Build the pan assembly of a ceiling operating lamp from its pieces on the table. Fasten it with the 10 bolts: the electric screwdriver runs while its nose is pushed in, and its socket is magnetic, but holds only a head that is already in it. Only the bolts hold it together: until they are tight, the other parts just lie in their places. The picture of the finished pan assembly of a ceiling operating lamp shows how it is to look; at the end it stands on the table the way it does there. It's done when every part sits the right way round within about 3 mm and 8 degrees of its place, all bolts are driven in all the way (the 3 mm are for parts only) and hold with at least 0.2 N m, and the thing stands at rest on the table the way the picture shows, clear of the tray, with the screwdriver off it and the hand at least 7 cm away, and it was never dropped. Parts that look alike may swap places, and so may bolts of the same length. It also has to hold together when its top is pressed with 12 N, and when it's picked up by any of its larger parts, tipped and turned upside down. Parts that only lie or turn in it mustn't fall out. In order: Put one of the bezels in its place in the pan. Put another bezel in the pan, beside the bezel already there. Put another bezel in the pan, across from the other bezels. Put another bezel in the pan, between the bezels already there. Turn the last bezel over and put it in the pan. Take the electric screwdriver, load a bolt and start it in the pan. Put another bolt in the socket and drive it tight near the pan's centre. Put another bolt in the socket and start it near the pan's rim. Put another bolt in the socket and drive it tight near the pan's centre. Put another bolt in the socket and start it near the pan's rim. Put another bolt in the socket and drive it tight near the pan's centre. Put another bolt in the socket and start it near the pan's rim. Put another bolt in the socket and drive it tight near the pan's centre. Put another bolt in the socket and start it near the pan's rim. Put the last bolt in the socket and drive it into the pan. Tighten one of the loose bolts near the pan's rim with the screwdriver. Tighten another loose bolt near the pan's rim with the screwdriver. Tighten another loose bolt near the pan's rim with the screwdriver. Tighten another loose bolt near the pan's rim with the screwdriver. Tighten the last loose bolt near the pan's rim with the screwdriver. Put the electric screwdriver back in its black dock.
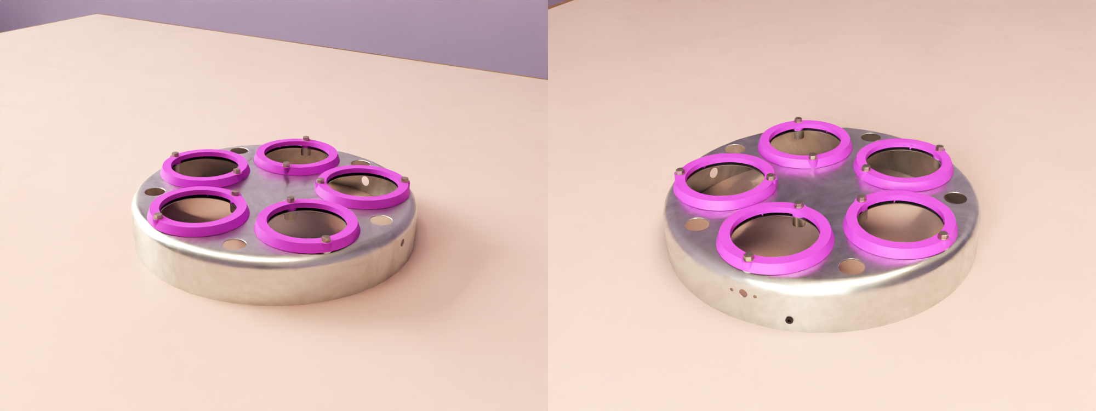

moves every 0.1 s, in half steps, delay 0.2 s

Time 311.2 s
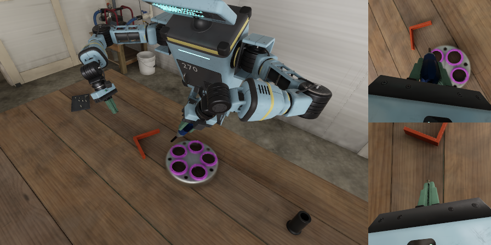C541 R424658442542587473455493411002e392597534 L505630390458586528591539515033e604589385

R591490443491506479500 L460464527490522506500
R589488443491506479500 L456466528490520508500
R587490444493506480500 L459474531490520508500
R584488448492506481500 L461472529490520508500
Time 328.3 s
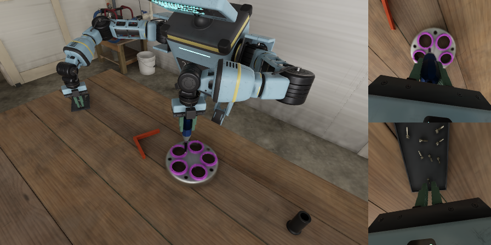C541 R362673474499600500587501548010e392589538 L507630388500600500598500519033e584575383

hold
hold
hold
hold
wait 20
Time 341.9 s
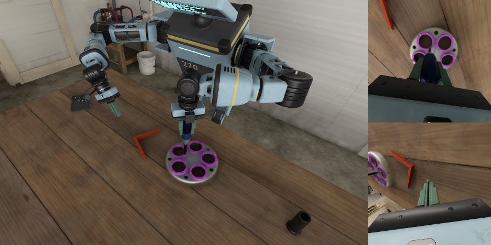C541 R429657437544585470418551525002e393593528 L507634388500600499598500519033e583577382

R585490452443434512500
R585490452443436514500
R582490455443438514500e513526458
R575490458445444514500 L500508500
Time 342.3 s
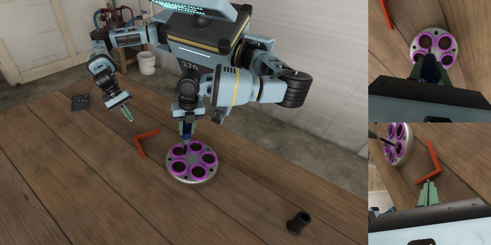C541 R447655426554576463417540462002e394599520 L507634388500600499598500519033e583577382

R563490463451456512500
R551492472460466510500
R534496480473476507500
R520498487484486504500
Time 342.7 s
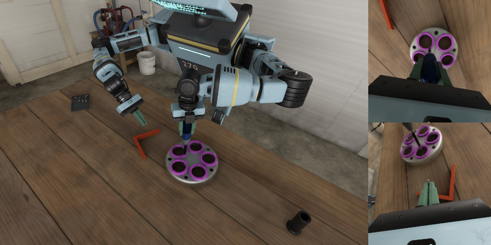C541 R463653418562566458437510423002e397605511 L507635388500600499598500519033e583577382

R508498494491494502500
hold
L500508500
hold
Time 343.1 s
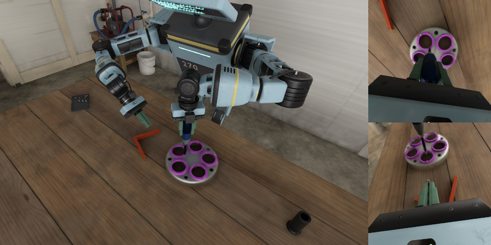C541 R467652416564563456444499417002e399607509 L507635388500600499598500519033e583577382

hold
hold
hold
hold
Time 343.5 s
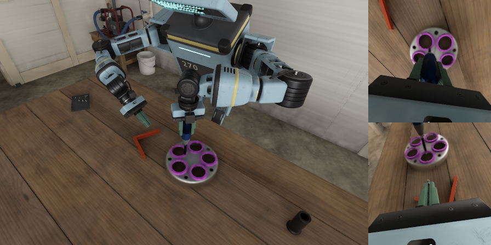C541 R467652416564563456444499417002e399607509 L507635388500600499598500519033e583578382

hold
hold
hold
L500508500
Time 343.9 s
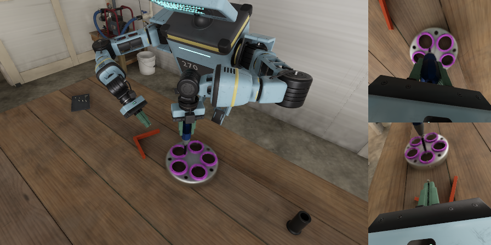C541 R467652416564563456444499417002e399607509 L507635388500600499598500519033e583578382

hold
hold
hold
hold
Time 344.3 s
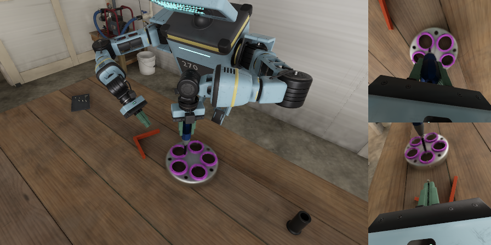C541 R466652416564563456444499417002e399607509 L507635388500600499598500519033e583578382

hold
hold
hold
hold
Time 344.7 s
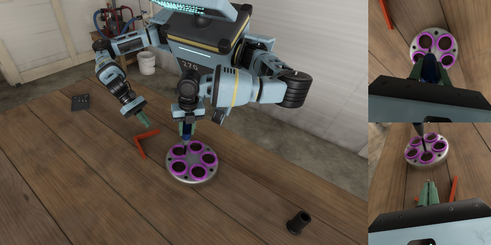C541 R466652416564563456444499417002e399607509 L507635388500600499598500520033e583578382

hold
hold
L500500500
L500496500
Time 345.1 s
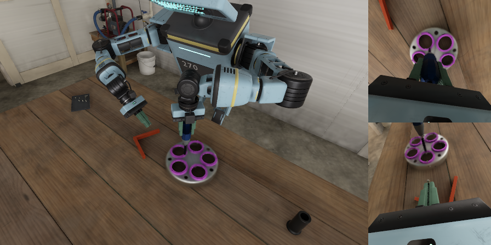C541 R466652416564563456444499417002e399607509 L507635388500600499598500520033e583578382

hold
hold
hold
hold
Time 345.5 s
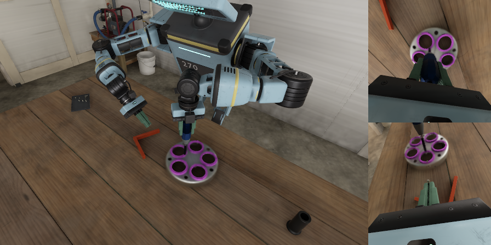C541 R466652416564563456444499417002e399607509 L507634388500600500598500519033e583577382

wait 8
L503500497503500505500
L512500493507500512500
L522502485513500520500
L530504481518500525500
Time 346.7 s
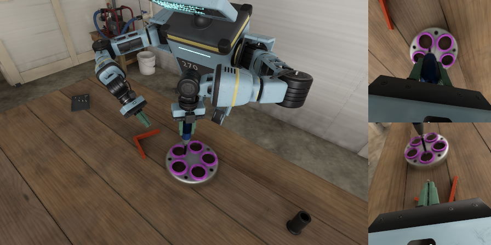C541 R466652416564563456444499417002e399607509 L507634388499600500598501519033e584578382

L533506478519500530500
L535508478519500530500
L533510478518500527500
L528510478517500523500
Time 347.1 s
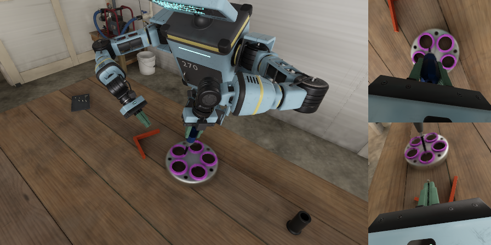C541 R466652416564563456444499417002e399607509 L513635384480597513596517521033e601584384

L523510481512500518500
L516508488509500515500
L510502492506498510500
L507496496
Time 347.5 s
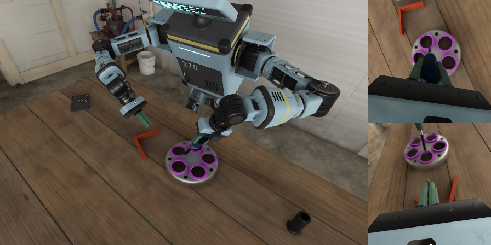C541 R467652416564563456444499417002e399607509 L519638380462589525592532524033e614590388

L504486499499502502500
L501476502498504501500
L492470508498506501500e495484497
L478462515495510503500
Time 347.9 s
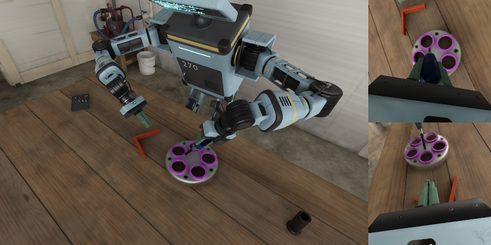C541 R466652416564563456444499417002e399607509 L521637379458587527590536525033e616590389

L462458525493514504500
L447454538490520508500
L434458547489524510500
L425458551489526510500
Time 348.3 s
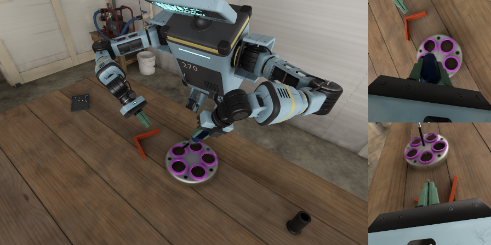C541 R466652415564563456444499417002e398608509 L516630382458587527591538517033e613587388

L422460554487526509500e428476481
Re502492499 L422462554487526509500
L429466550487524509500
R500500500500500500500 L437472542490520508500
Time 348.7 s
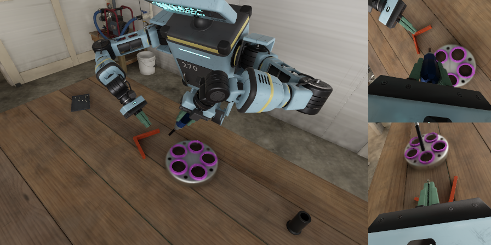C541 R466652415564563456444499417002e398608509 L501621393458587527589545496033e600584384

L452486535495514505500
L462490525495510505500
L475496516497506503500
L488502507
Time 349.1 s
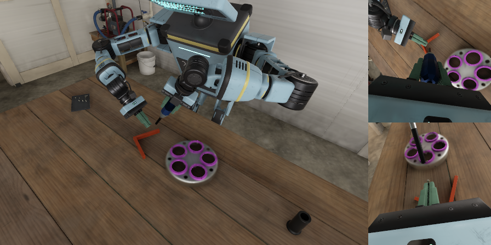C541 R466653416564563457444499417002e399607509 L487616402458587527585548479033e586579382

hold
L499502502
L499498502
hold
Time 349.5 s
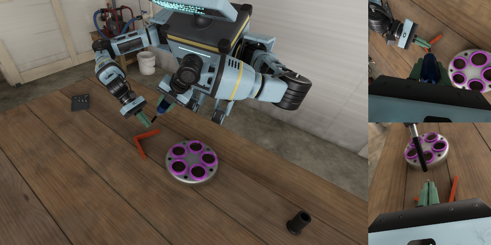C541 R466652416564563457444499417002e399607509 L484616404458587527584549476033e583579382

hold
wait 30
R500498500
R503488497
R507478496
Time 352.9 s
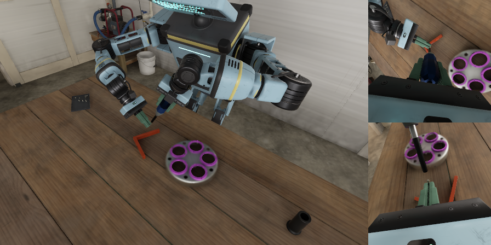C541 R466652416564563456444499417002e399607509 L483616404458587527584549476033e583579382

R509478496
R507484496
R505488497
R503490497
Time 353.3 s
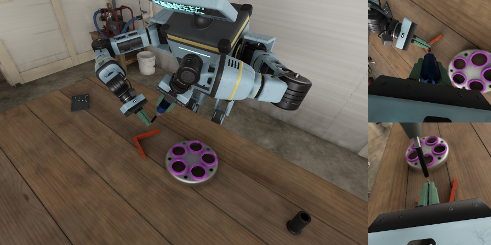C541 R468649415564563456444499417002e399605508 L483616404458586527584549476033e583579382

hold
R502496499
L500500500500502500500
hold
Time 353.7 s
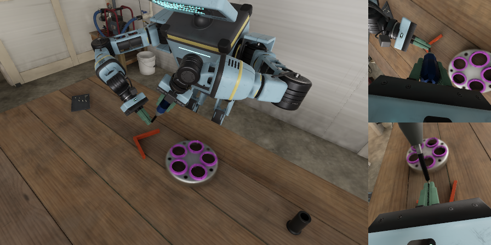C541 R468647414564564457444499417002e399605507 L483616404458587527584549476033e583579382

hold
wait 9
R502500499
hold
L499500502
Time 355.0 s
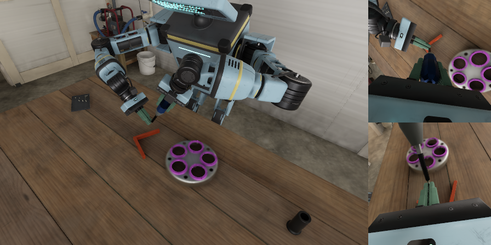C541 R469647414564564457444499417002e399604506 L484616404458587527584549475033e583579382

hold
hold
R499500502 L500498500500500500500
L500498500
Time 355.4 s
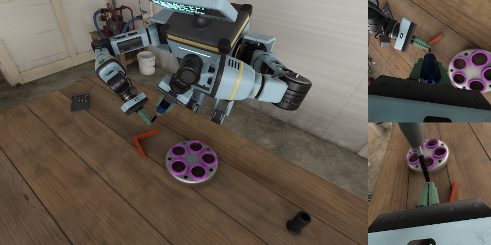C541 R469647414564563457444499417001e399605506 L483616404458586527584549475033e583579382

hold
R500500500
hold
hold
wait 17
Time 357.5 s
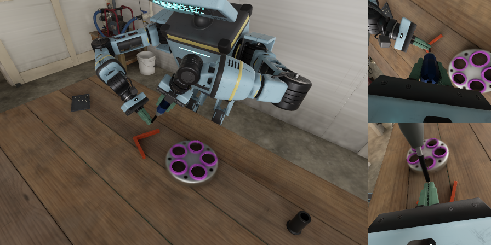C541 R469647414564563456444499417001e399605506 L483616404458586527584549475033e583579382

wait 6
R500500500500500500514
R500502500500500500509
hold
hold
hold
hold
hold
